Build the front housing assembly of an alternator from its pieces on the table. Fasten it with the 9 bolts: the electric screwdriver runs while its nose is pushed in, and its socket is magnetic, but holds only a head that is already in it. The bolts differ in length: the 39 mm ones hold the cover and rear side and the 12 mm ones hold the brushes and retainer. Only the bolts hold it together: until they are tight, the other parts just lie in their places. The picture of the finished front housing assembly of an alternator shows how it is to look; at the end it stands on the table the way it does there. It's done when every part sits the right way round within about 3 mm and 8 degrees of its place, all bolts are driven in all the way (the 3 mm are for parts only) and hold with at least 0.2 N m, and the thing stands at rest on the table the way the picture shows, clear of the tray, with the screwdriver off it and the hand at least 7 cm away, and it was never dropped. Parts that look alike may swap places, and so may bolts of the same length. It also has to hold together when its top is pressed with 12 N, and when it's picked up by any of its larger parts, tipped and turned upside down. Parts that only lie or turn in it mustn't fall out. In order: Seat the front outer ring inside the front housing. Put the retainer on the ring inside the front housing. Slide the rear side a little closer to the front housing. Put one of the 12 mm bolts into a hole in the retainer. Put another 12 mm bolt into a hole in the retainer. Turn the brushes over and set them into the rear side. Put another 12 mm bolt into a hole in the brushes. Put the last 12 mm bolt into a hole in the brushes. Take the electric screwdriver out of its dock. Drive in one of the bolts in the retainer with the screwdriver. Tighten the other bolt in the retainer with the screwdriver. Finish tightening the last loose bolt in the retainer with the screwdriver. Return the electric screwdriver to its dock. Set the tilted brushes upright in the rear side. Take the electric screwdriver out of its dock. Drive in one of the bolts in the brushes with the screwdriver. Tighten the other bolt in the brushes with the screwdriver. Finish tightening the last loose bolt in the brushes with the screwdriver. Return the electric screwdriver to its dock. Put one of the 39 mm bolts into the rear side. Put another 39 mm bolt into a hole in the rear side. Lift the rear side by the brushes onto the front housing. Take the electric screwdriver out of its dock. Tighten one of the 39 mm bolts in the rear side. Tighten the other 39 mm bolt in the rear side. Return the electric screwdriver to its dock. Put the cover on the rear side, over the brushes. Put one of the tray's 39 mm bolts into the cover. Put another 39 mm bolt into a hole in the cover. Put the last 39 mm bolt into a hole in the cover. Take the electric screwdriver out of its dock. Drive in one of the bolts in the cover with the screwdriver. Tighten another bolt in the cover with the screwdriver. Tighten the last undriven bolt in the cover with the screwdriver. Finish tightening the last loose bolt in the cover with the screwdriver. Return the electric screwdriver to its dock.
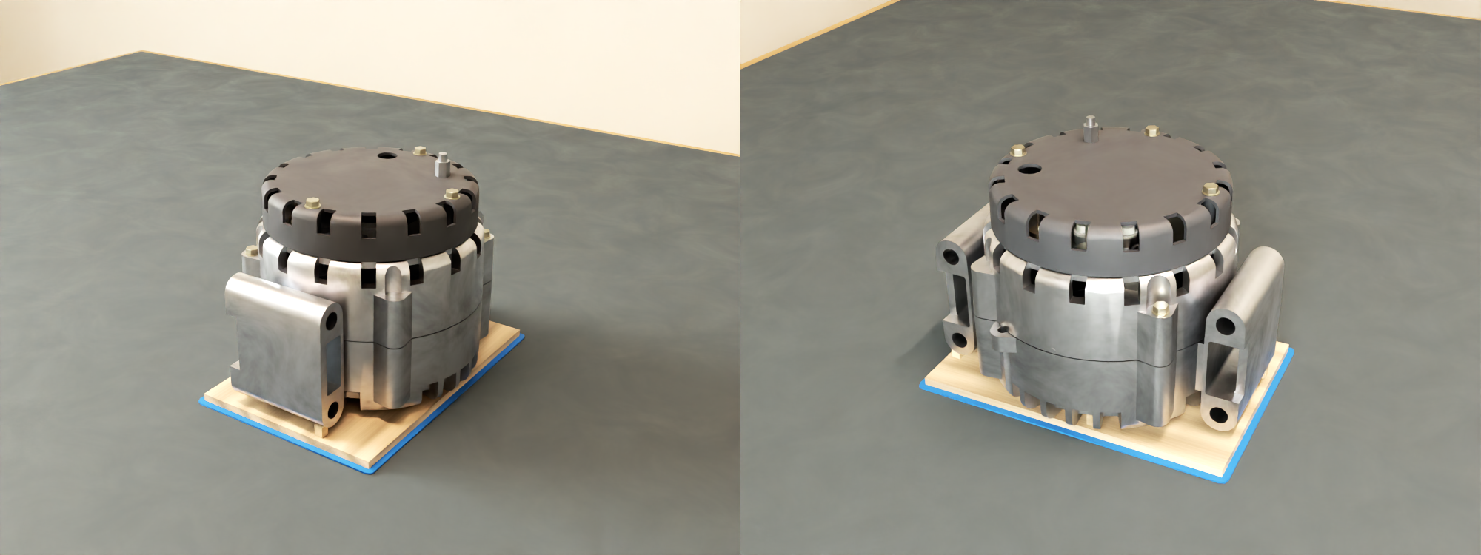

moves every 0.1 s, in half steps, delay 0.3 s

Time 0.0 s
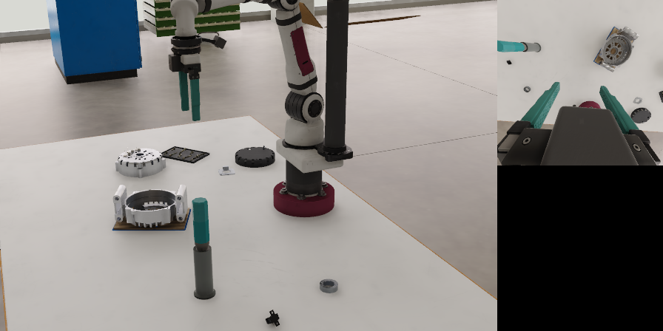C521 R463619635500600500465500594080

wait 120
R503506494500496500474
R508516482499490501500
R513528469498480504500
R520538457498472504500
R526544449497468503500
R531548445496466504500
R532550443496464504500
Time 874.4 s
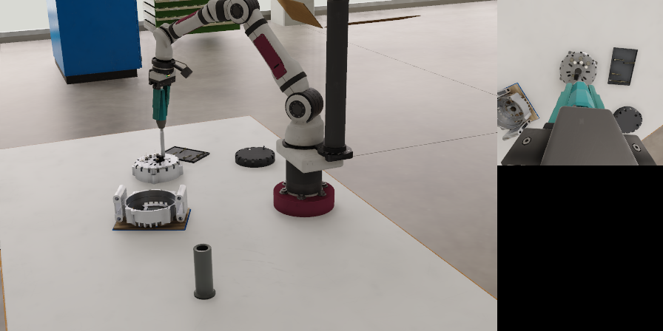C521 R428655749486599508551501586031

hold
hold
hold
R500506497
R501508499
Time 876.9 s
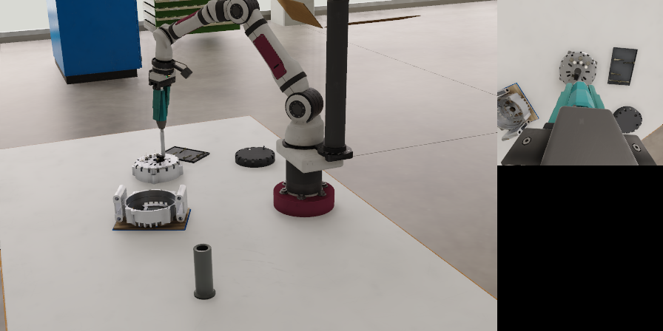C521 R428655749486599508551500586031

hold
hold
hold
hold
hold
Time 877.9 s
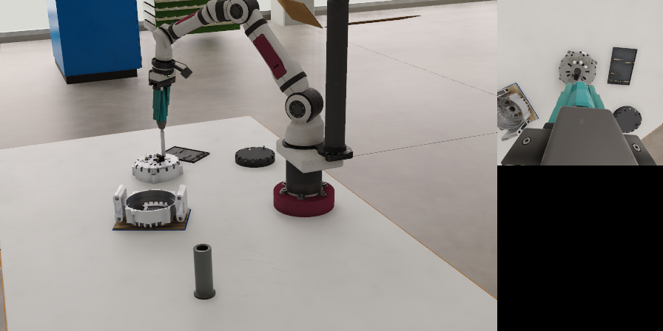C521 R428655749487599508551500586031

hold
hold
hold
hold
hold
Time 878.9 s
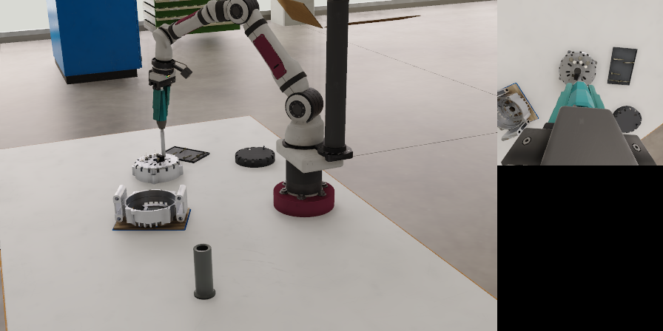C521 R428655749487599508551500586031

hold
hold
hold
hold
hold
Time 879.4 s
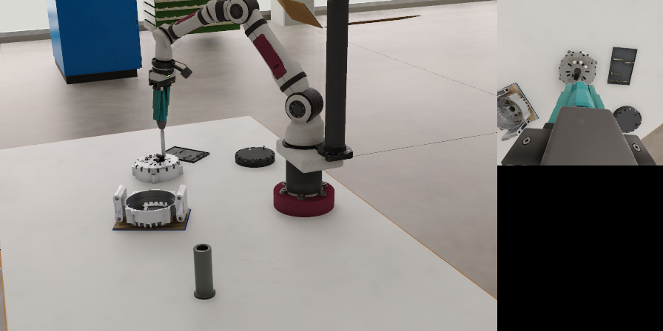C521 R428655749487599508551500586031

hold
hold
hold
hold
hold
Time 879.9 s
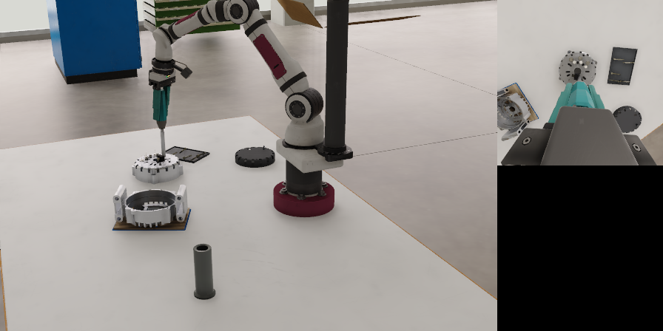C521 R428655749487599508551500586031

hold
hold
hold
hold
hold
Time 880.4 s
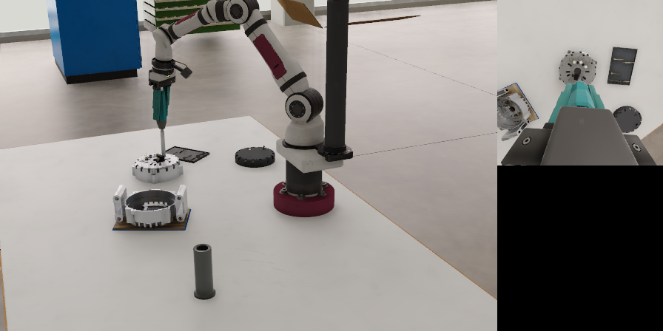C521 R428655749487599508551500586031

hold
hold
hold
hold
hold
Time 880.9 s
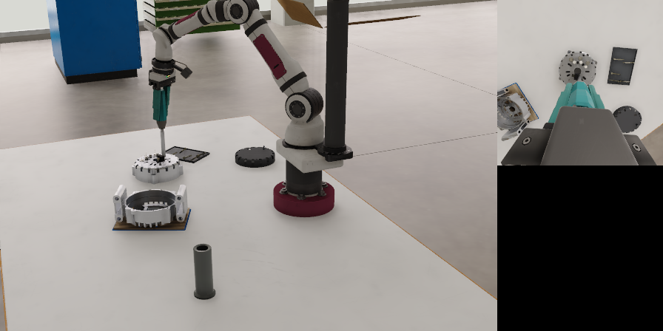C521 R428655749487599508551500586031

hold
hold
hold
hold
hold
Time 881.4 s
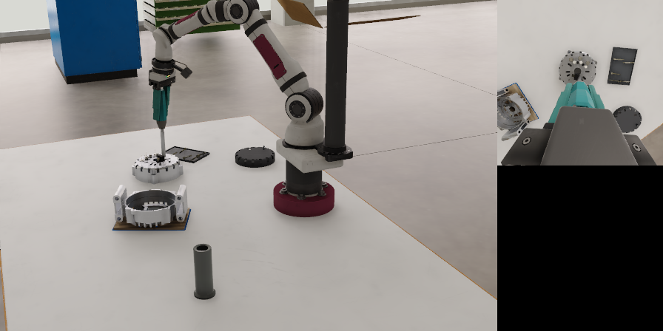C521 R428655749487599508551500586031

hold
hold
hold
hold
hold
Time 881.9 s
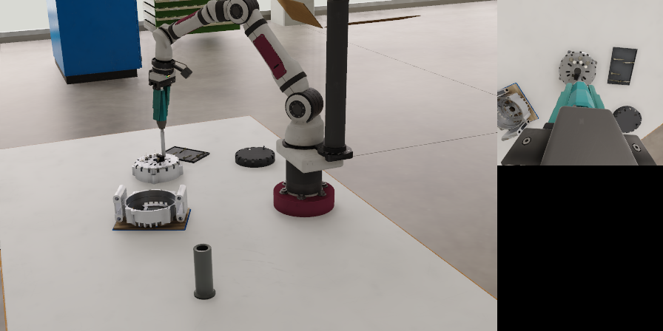C521 R428655749487599508551500586031

hold
hold
hold
hold
hold
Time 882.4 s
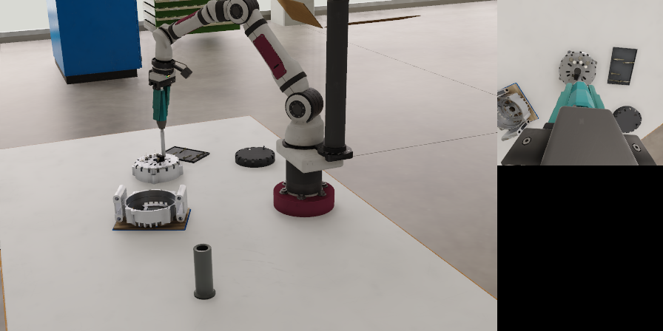C521 R428655749487599508551500586031

hold
hold
hold
hold
hold
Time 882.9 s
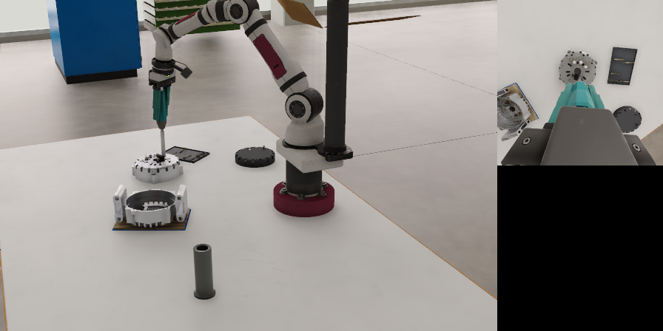C521 R428655749487599508551500586031

hold
hold
hold
hold
hold
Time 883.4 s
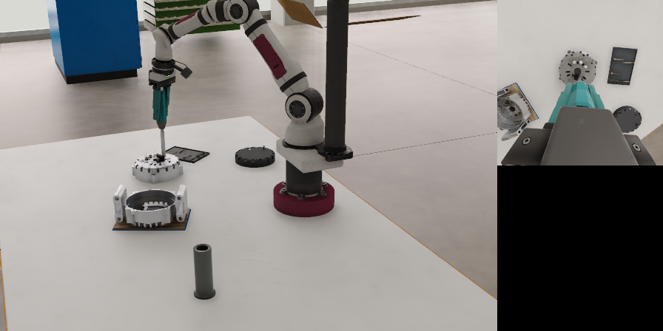C521 R428655749487599508551500586031

hold
hold
hold
hold
hold
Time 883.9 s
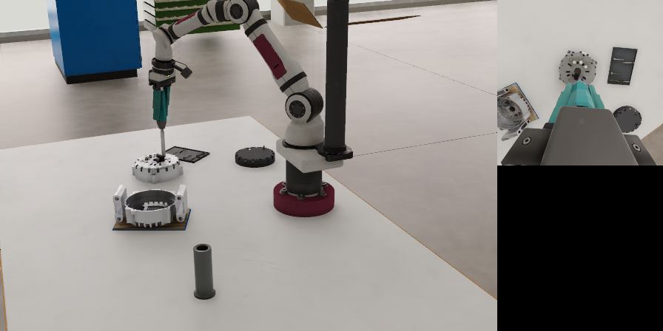C521 R428655749487599508551500586031

R500506497
hold
R499506496
hold
R499506499
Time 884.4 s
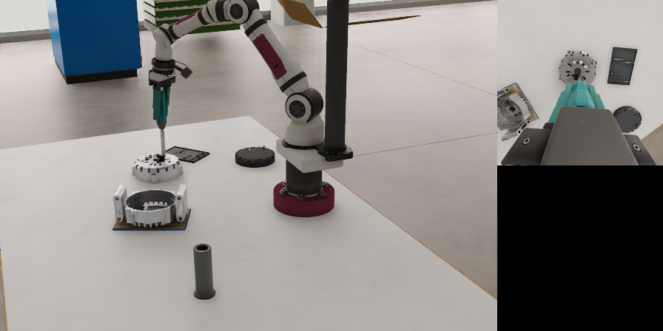C521 R429655749487599508551500586031

hold
hold
hold
hold
hold
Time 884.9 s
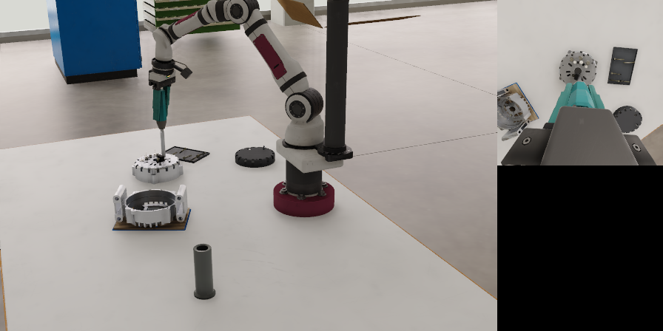C521 R428655749487599508551500586031

hold
hold
hold
hold
hold
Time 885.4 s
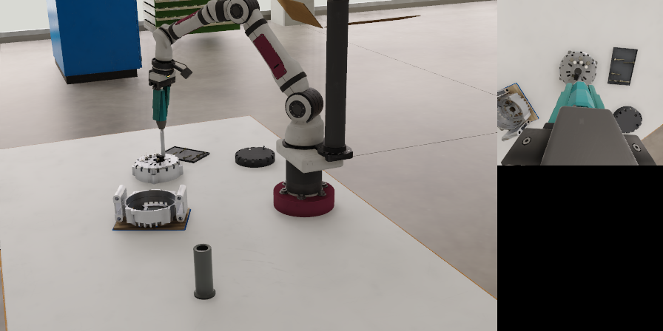C521 R428655749486599508551500586031

hold
hold
hold
hold
hold
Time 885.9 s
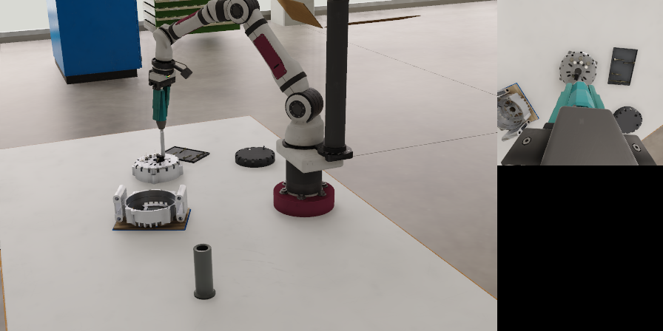C521 R428655749486599508551500586031

hold
hold
hold
hold
hold
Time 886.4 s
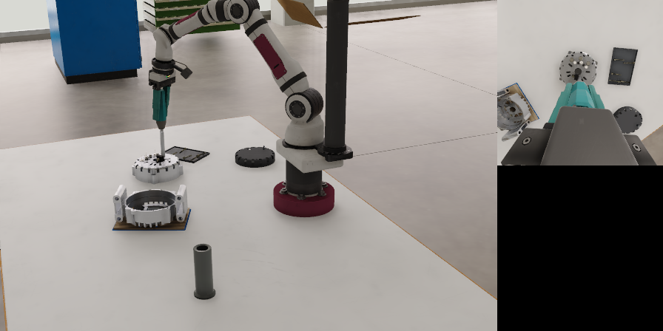C521 R428655749486599508551500586031

hold
hold
hold
hold
hold
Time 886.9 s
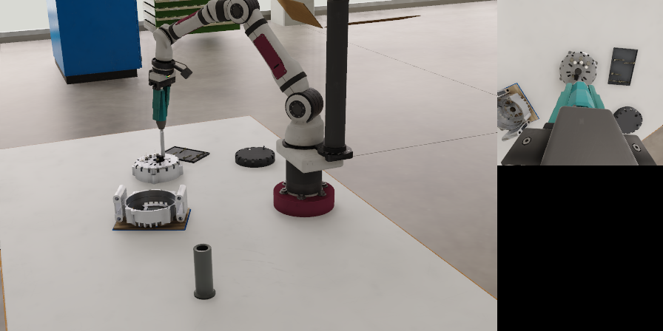C521 R428655749486599508551500586031

hold
hold
hold
hold
hold
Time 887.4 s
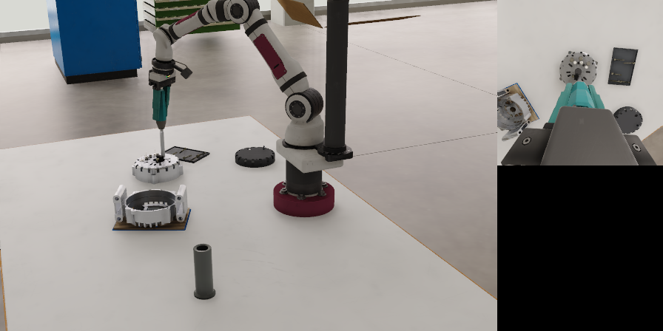C521 R428655749486599508551500586031

hold
hold
hold
hold
hold
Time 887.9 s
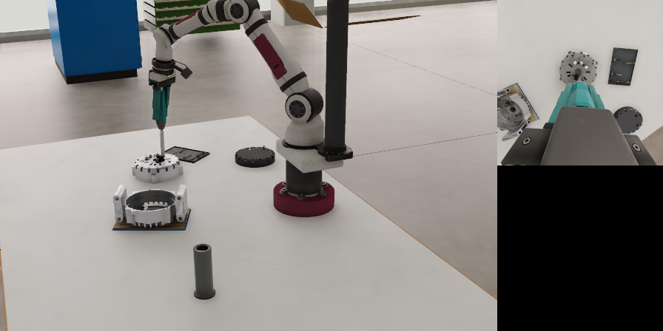C521 R428655749486599508551500586031

hold
hold
hold
hold
hold
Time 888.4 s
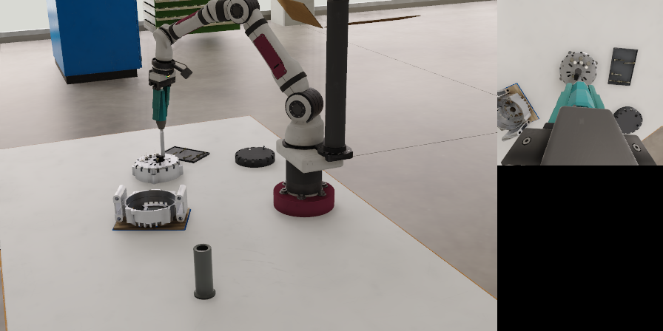C521 R428655749486599508551500586031

hold
hold
hold
hold
hold
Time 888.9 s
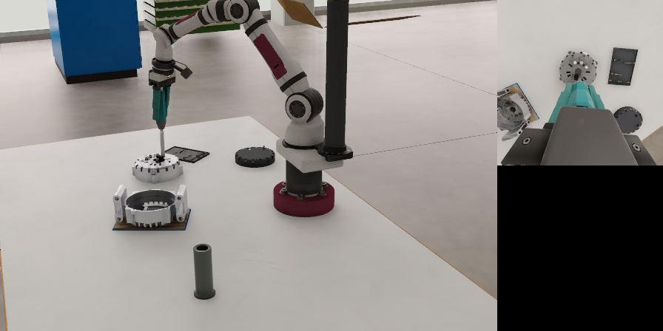C521 R428655749486599508551500586031

hold
hold
hold
hold
hold
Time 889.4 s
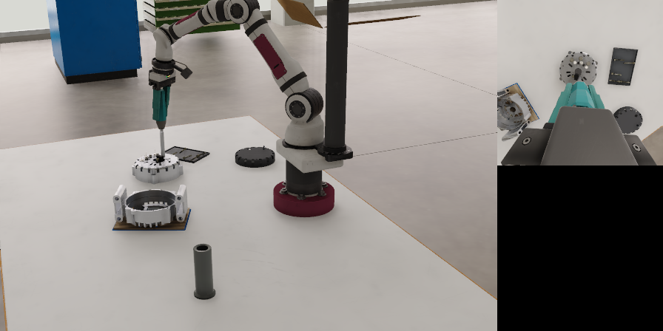C521 R428655749486599508551500586031

hold
hold
hold
hold
hold
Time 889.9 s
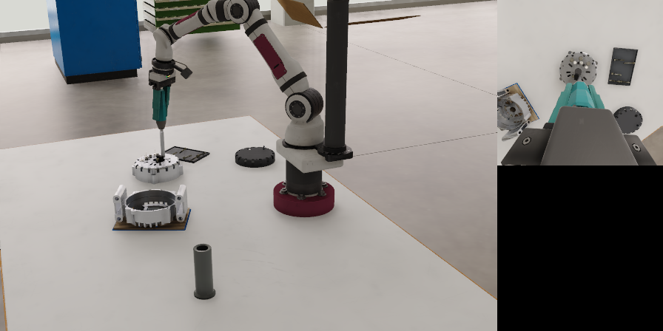C521 R428655749486599508551500586031

hold
hold
hold
hold
hold
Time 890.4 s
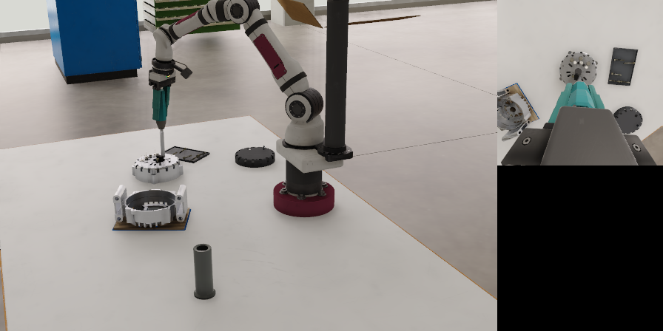C521 R428655749486599508551500586031

hold
hold
hold
hold
hold
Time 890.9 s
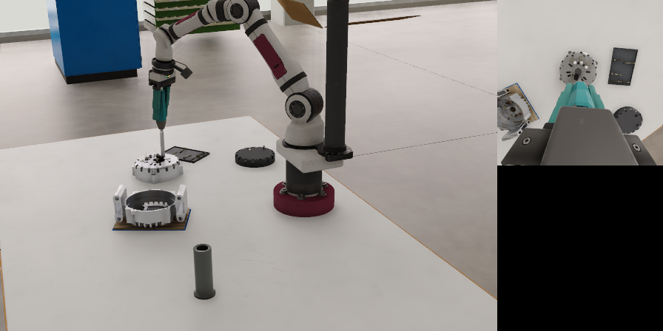C521 R428655749486599508551500586031

hold
hold
hold
hold
hold
